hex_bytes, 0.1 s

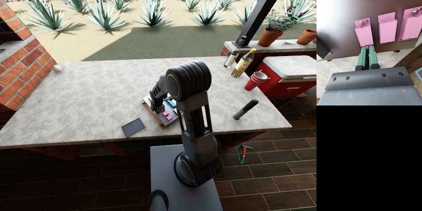R -3 654 422, 3 100 1, 59 -1 -81, 6. Base. Head -4 54. Camera 716, 0 81 59, 100 0 0

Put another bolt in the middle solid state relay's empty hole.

8057FE812800800800FFF800800800800800
